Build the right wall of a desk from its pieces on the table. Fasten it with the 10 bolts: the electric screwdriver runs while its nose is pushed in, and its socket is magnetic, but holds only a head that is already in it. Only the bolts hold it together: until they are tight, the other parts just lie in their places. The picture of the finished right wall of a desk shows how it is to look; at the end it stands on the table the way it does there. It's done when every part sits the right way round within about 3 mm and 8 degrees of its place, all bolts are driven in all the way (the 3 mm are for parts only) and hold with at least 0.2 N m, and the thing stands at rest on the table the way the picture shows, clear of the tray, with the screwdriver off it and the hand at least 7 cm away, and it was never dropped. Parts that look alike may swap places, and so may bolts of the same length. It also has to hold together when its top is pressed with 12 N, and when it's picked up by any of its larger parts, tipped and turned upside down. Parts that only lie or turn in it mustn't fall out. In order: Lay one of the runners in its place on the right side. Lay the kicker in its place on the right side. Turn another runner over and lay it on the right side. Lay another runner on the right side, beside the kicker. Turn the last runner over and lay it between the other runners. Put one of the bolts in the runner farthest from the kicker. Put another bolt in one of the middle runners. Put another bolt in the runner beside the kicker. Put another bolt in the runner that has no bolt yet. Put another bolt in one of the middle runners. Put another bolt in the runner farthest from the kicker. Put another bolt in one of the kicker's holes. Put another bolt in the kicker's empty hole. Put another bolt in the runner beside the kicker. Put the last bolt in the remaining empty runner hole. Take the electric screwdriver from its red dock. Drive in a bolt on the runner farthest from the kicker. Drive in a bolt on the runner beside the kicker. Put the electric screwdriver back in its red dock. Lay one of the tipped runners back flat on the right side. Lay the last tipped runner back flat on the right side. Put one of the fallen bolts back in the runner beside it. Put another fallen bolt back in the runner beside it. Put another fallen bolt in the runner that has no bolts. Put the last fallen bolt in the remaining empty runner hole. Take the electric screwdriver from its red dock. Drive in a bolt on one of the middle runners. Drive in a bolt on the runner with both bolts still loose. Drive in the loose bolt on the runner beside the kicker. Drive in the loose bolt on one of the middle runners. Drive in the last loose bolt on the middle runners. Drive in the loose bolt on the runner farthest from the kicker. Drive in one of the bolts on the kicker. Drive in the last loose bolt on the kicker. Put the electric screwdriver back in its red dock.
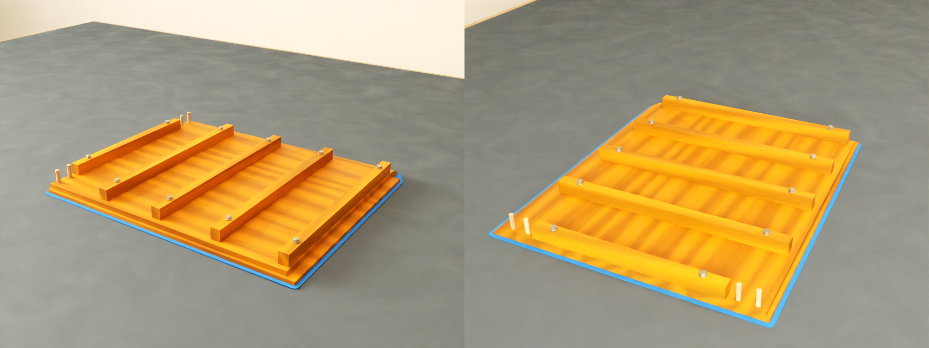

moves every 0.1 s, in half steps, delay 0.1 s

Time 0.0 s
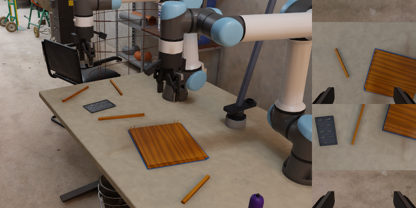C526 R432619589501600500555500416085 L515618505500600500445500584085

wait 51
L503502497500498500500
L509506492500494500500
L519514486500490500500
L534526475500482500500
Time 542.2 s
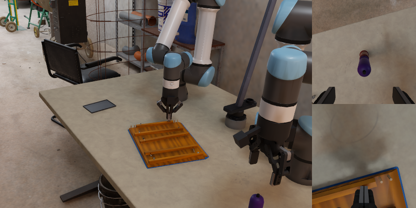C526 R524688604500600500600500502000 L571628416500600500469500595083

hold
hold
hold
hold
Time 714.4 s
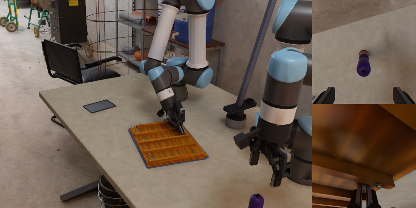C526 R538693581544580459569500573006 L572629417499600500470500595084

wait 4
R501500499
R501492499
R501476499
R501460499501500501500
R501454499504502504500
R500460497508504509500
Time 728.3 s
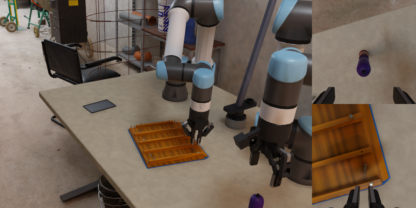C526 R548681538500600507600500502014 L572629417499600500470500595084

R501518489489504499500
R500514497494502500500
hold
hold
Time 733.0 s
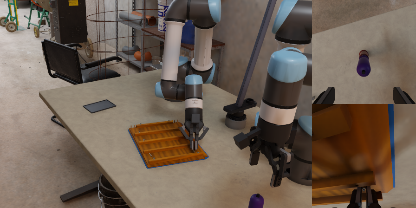C526 R548693548501580439600500501006 L572629417500600500470500595084

hold
hold
hold
hold
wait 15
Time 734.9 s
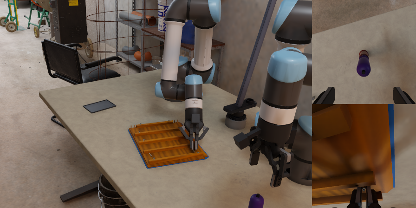C526 R548693548501580439600500501006 L572629417499600500470500595084

hold
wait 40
R501498499
R501488499
R501472499
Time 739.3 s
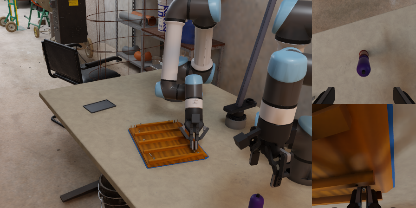C526 R549692548501580440600500501006 L572629417500600500470500595084

R500458500503500500500
R500456500510498499500
R499460501517496501500
R500470503524496503500
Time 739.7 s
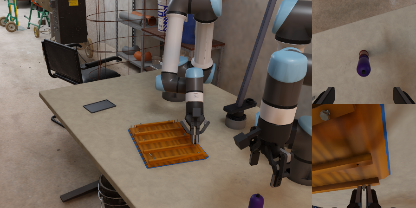C526 R549684547502582443600500502006 L572629417500600500470500595084

R501480504531494502500
R498488504535492501500
R498492504537492502500
R498492504538494504500
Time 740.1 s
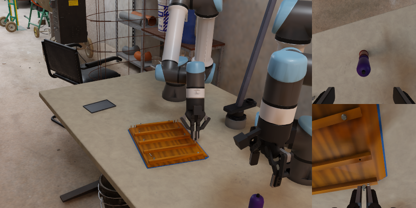C526 R548681548503593463600500507006 L572629417500600500470500595084

R498490504538494504500
R500492506537492505500
R500492506538492507500
R498492504538492507500
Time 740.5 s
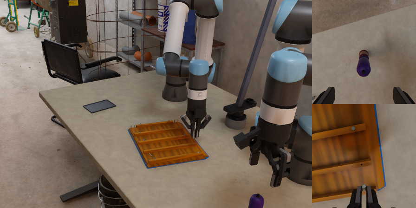C526 R548679549501600491599500513006 L572629417500600500470500595084

R500492503537492505500
R500494503537494505500
R498494504538494507500
R498494504536492508500
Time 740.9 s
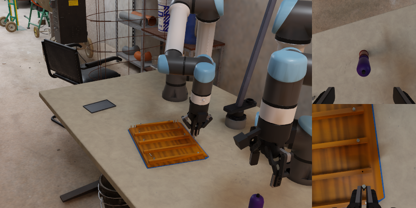C526 R548677550497598518598500518006 L572629417500600500470500595084

R498492504536492508500
R498492504538494509500
R497494503538494509500
R500494503538492509500
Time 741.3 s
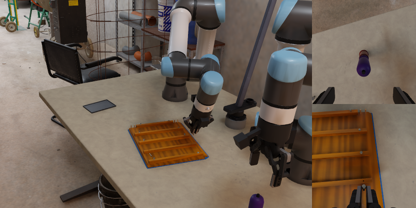C526 R548675551489590543597500524006 L572629417500600500470500595084

R500494503536492511500
R500498503533494510500
R499506501532494509500
R500516500525496507500
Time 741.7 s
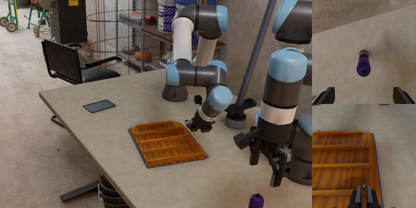C526 R547673552481575563596500529006 L572629417500600500470500595084

R500524500515498505500
R499524501
R499520501503500500500
R499510501
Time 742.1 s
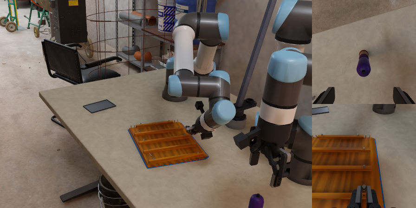C526 R547677552478568570595500531006 L572629417500600500470500595084

hold
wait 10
R500502500
R500506500
R503514500
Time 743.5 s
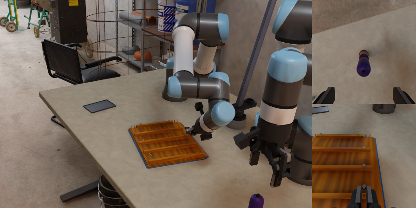C526 R547678552478568570595500531006 L572629417500600500470500595084

R503524500
R500534500
R499534499
R499530499
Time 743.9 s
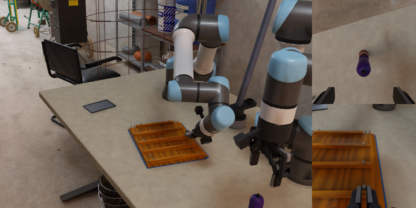C526 R547683552478568570595500531006 L572629417500600500470500595084

R500522500
R500516500
R500508500
R500504500
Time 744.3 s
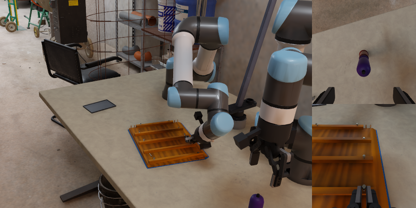C526 R547689552478568570595500531006 L572629417499600500470500595084

hold
hold
hold
hold
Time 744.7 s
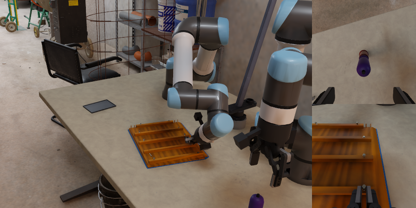C526 R547689552478568570595500531006 L572629417500600500470500595084

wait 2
R500502500
R500504500
R500506500
R500506500
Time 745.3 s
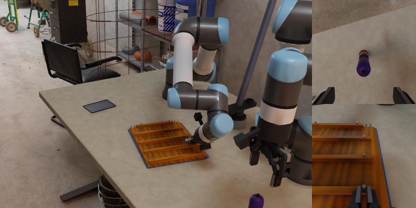C526 R547690552478568570595500531006 L572629417500600500470500595084

R500506500500500500506
hold
hold
hold
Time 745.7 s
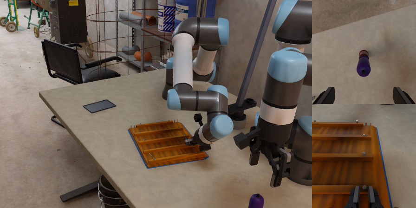C526 R547691552478568570595500531013 L572629417500600500470500595084

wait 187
R499498499
R500490497
R502478496
R502466493500502500500
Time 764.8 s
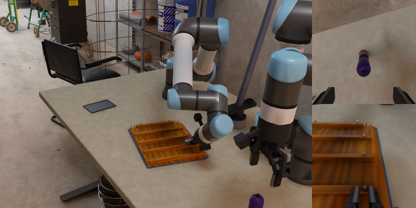C526 R547690551478568570595500531013 L572629417500600500470500595084

R501462492499506501500
R496466493497514500500
R490474495495522497500
R483488496492530497500
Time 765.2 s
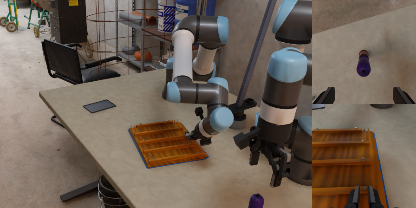C526 R547682550481569570597500526013 L572629417500600500470500595084

R482496497492534499500
R480500496492538499500
R480500496489538499500
R479500497489538499500
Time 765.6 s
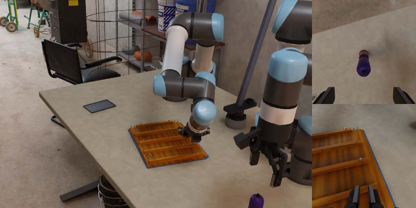C526 R544681549499573568600500501013 L572629417499600500470500595084

R482500497490536501500
R479502497490536501500
R480500496489538502500
R480498496490538504500
